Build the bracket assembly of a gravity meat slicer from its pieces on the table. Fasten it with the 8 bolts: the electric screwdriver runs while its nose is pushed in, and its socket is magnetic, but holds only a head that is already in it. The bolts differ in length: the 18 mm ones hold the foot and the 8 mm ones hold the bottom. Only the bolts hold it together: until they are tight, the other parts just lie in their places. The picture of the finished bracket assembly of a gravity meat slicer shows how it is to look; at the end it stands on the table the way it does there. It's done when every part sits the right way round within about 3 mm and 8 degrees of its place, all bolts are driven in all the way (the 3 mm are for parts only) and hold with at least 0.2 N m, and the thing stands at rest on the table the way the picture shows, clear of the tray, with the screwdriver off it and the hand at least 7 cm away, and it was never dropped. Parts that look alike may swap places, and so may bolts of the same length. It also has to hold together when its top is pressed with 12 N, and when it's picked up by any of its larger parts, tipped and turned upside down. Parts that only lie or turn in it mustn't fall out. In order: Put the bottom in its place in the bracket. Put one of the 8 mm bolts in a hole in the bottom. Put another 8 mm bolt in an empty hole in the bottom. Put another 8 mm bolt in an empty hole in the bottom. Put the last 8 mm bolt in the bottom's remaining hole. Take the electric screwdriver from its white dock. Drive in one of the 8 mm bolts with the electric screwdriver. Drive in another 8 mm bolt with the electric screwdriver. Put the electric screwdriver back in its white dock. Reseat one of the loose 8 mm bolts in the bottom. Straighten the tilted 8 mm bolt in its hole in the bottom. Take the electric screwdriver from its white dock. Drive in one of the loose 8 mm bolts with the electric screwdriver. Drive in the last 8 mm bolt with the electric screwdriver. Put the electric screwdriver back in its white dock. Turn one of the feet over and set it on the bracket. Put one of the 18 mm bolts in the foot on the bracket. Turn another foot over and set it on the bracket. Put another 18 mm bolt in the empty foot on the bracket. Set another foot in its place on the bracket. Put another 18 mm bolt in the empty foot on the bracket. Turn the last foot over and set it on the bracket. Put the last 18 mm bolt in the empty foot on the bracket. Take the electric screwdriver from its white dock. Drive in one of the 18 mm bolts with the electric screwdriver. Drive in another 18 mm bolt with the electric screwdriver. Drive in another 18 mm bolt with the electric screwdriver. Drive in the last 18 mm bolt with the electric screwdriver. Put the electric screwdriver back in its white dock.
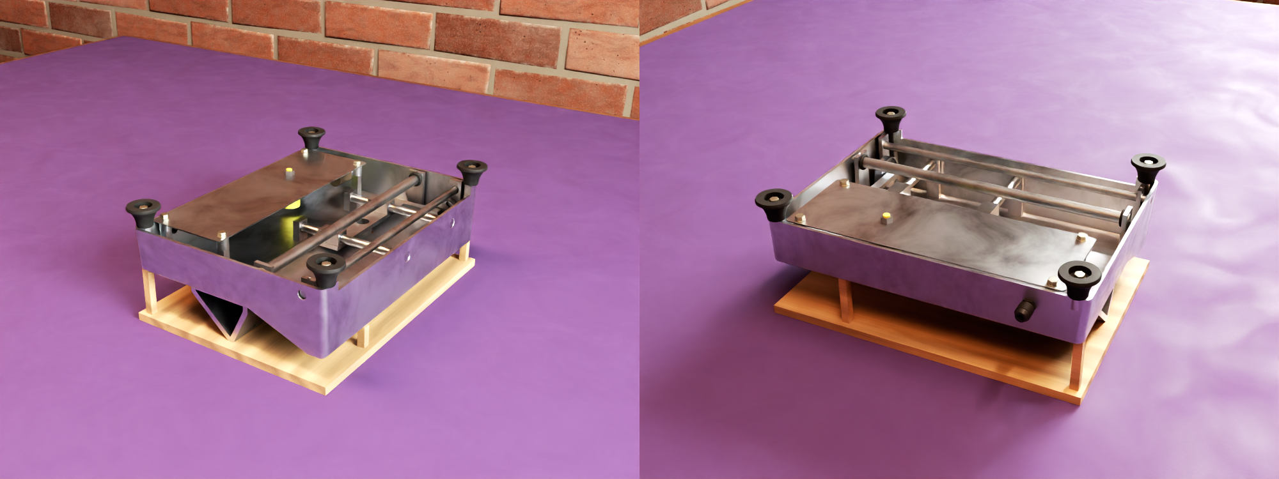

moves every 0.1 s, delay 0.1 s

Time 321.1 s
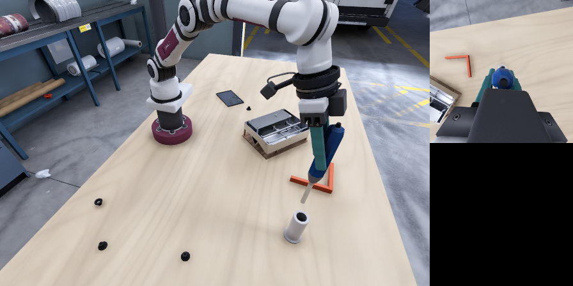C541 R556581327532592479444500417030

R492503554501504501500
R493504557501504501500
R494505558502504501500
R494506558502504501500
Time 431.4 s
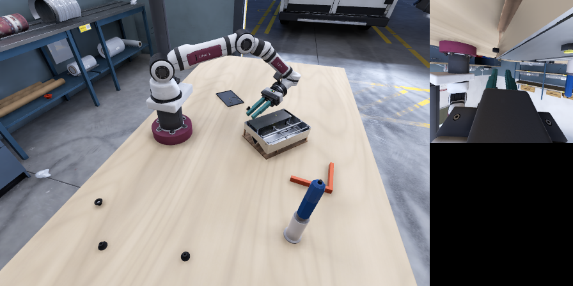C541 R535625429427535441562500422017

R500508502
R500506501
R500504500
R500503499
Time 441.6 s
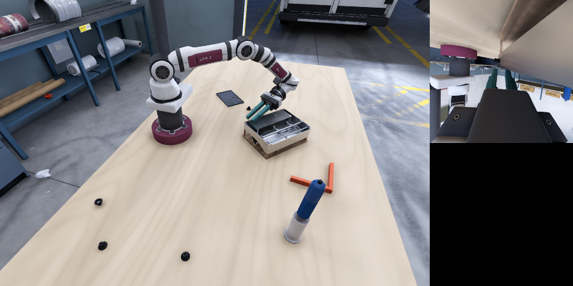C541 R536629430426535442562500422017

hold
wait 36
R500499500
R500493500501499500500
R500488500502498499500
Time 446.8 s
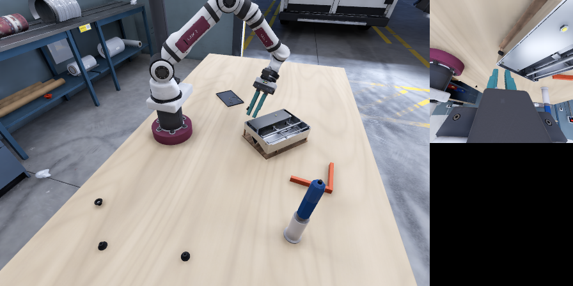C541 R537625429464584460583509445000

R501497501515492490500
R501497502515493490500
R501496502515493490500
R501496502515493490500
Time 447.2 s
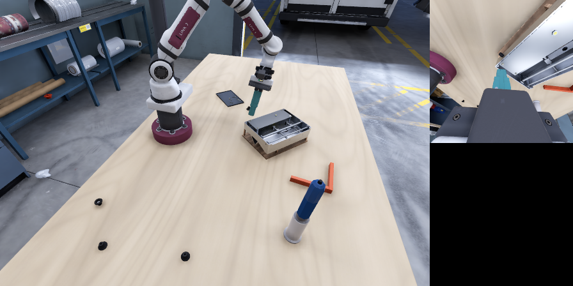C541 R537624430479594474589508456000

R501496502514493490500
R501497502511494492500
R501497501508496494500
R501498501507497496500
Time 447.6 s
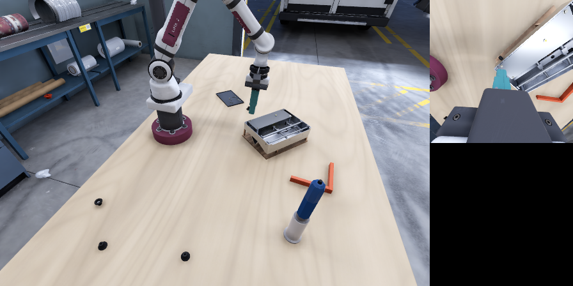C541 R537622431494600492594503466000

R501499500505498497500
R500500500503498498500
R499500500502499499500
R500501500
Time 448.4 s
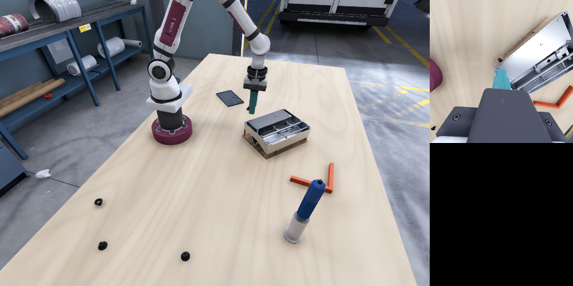C541 R538623431500600500595500470000

R500502501
R499501500
hold
hold
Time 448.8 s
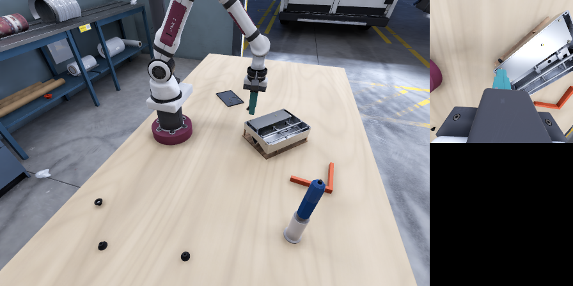C541 R537623431500600500595500470000

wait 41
R500501500
hold
R500502499
R500503499
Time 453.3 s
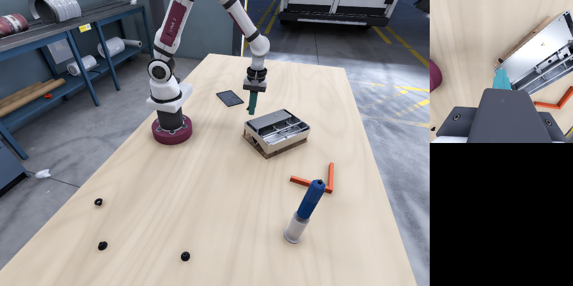C541 R537624431500600500595500470000

R500504500
R500504500
R500505500
R500505499
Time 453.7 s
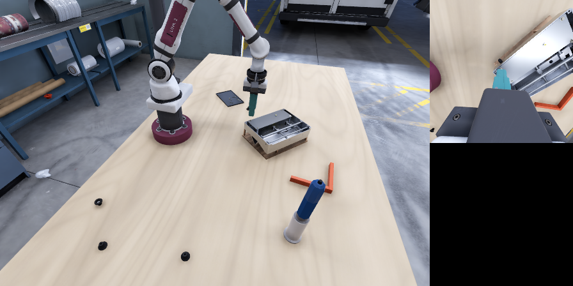C541 R537625431500600500595500470000

R500505500501499499500
R500505500
R500505500500500500500
R500505500
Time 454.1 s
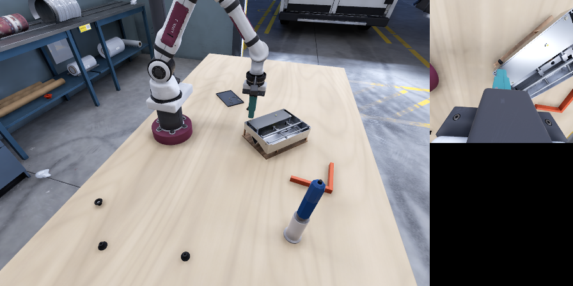C541 R537627431500600501596500471000

R500505500
R500505500
R500505500
hold
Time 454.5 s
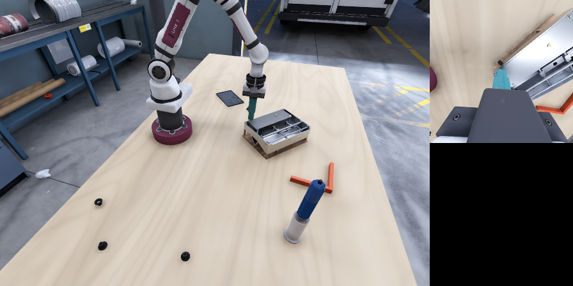C541 R537630431500600501595500470000

R500501500
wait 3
R500501500
hold
R500502500
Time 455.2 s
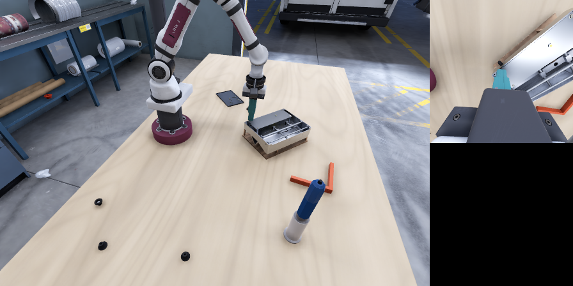C541 R537630431500600501595500470000

hold
R500501500
hold
hold
hold
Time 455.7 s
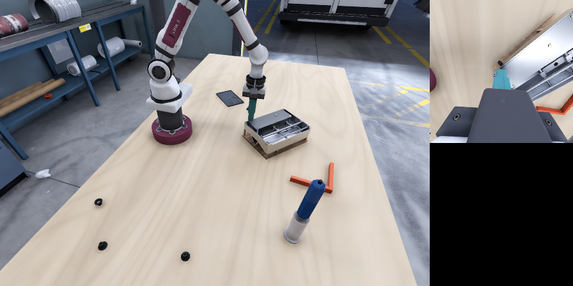C541 R537630431500600501596500470000

R500500500
hold
R500501500
hold
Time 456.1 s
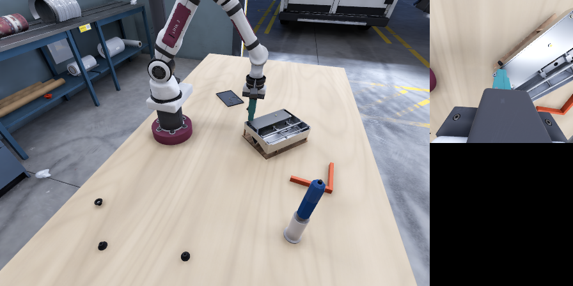C541 R537630431500600501596500470000

hold
hold
hold
hold
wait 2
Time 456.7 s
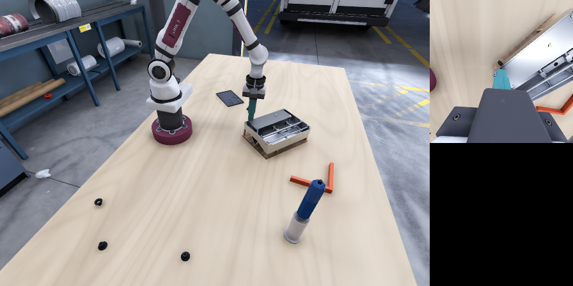C541 R537630431500600501596500470000

hold
hold
hold
R499501500
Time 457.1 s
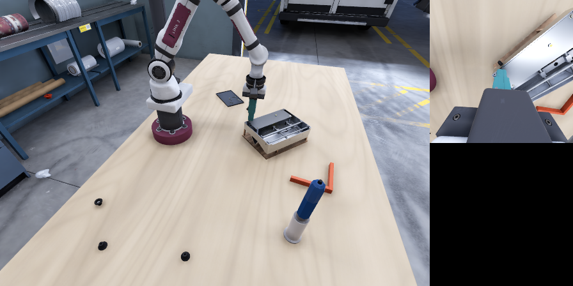C541 R537630431500600501596500470000

hold
R499500500
R499501500
R498501500
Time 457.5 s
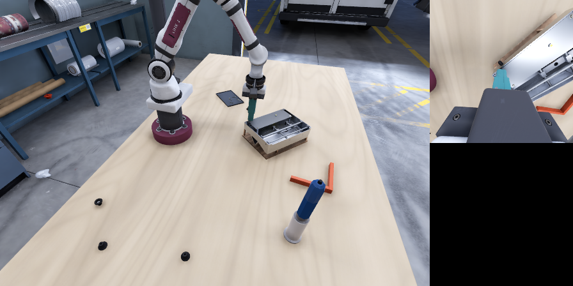C541 R537630431500600501596500470000

hold
hold
R499500500
hold
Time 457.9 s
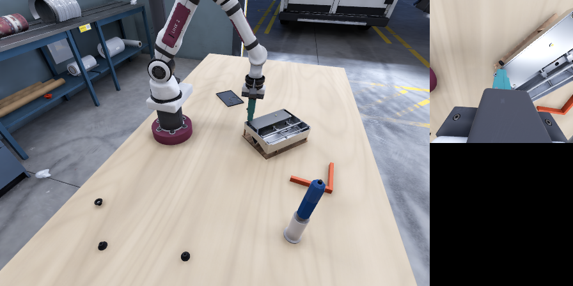C541 R537630431500600501595500470000

R499501500
hold
hold
R500501499
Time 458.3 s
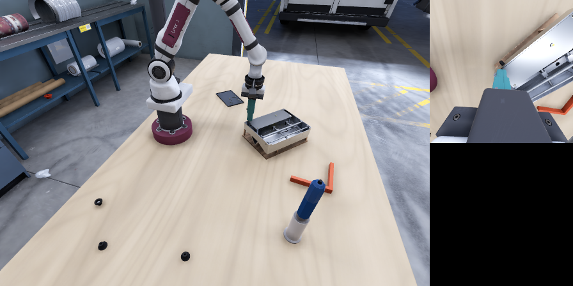C541 R536630431500600501596500470000

hold
hold
hold
R501500500
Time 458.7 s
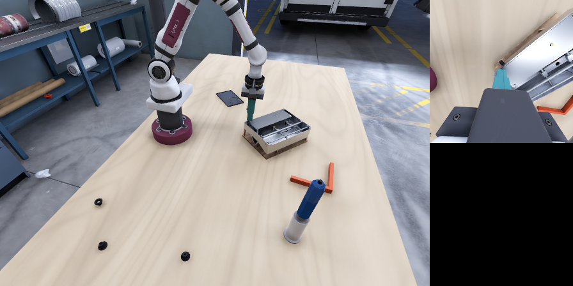C541 R536630431500600501596500470000

hold
hold
R500501500
hold
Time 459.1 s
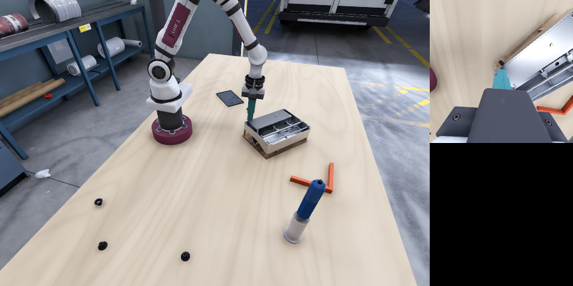C541 R537630431500600501596500470000

hold
hold
hold
hold
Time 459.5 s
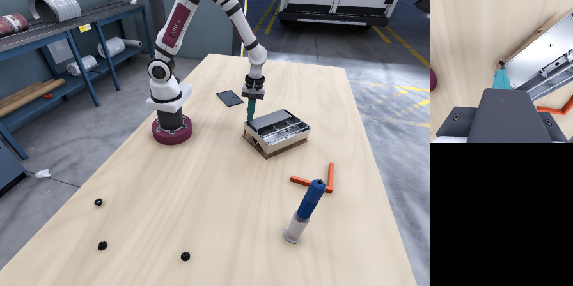C541 R537630431500600501596500470000

hold
hold
hold
hold
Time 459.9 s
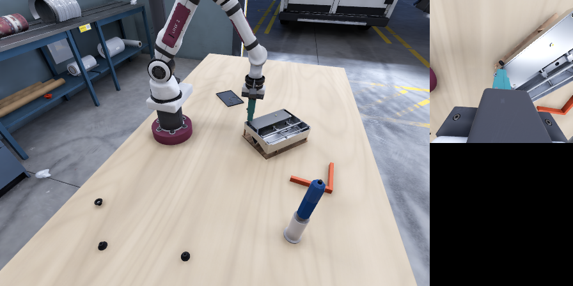C541 R537630431500600501596500470000

hold
hold
hold
hold
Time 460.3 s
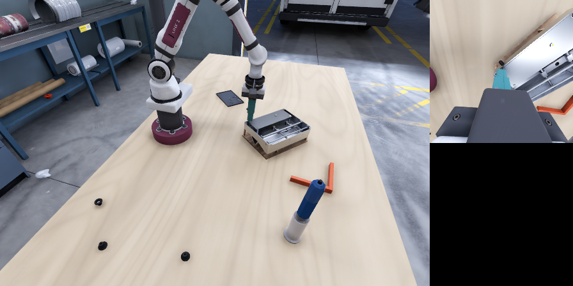C541 R537630431500600501596500470000

hold
hold
R500500499
R500499499
hold
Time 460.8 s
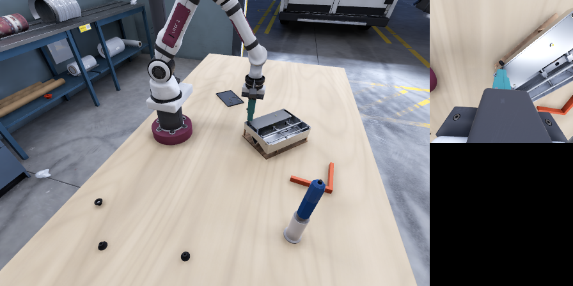C541 R537630431500600501596500470000

R500499500
R500496500
R500493500
R500489500
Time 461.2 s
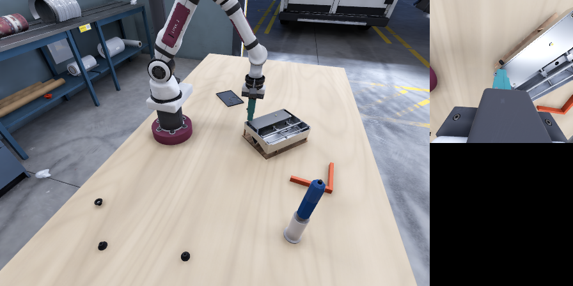C541 R537629430500600501596500470000

R500488500
R500489500
R500492500
R500495500
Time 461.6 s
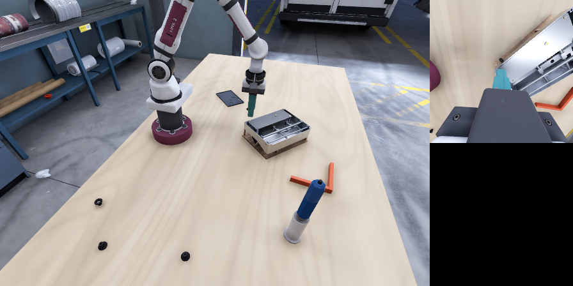C541 R537625430500600501595500470000

R500497500
hold
hold
hold
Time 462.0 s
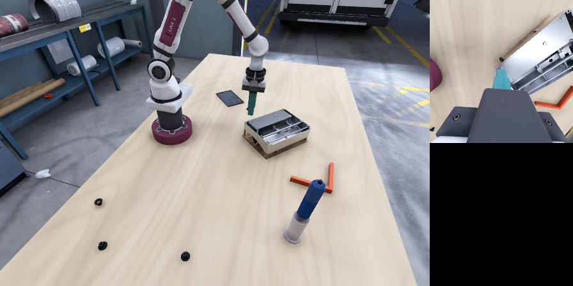C541 R537623430500600501596500470000

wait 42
R500502500
R500503499
R500503499
R501503499
R501504500
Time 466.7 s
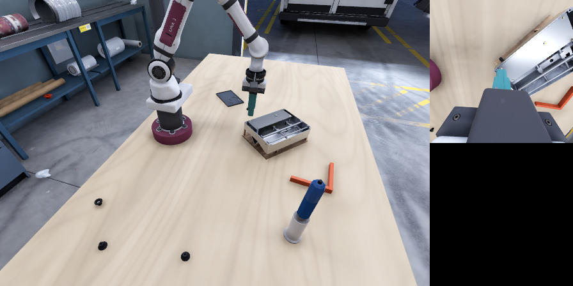C541 R537624430500600501596500470000

R500505500
R500505500
R500504500
R500504500
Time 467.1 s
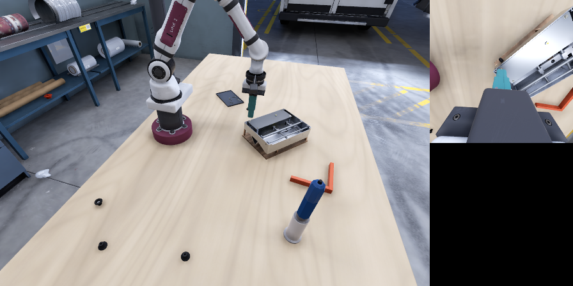C541 R537627430500600501596500470000

R500505500
R500505500
R500505500
R500505500
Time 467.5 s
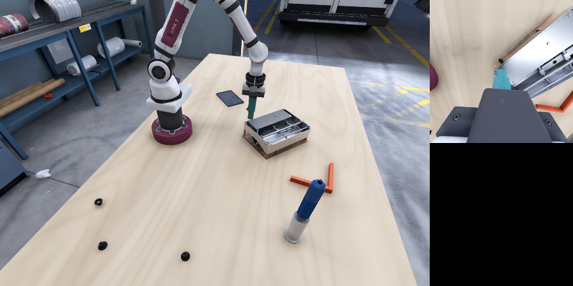C541 R537628430500600501596500470000

hold
hold
hold
hold
hold
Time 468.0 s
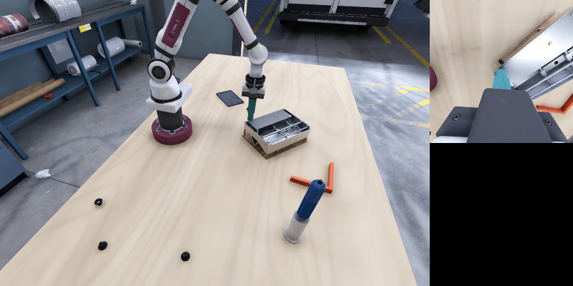C541 R537629430500600501596500470000

R500501500
hold
R500502500
hold
hold
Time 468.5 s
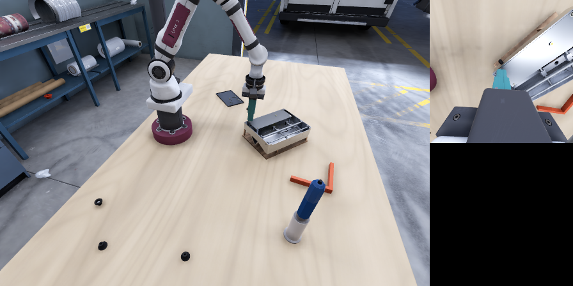C541 R537630430500600501596500470000

R499501500
hold
R500501500
hold
hold
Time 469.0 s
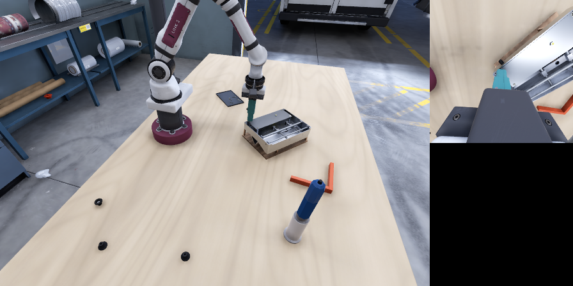C541 R537630430500600501595500470000

hold
hold
hold
hold
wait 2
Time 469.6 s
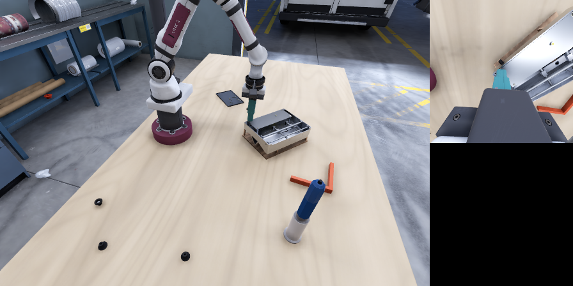C541 R537630430500600501596500470000

hold
hold
hold
hold
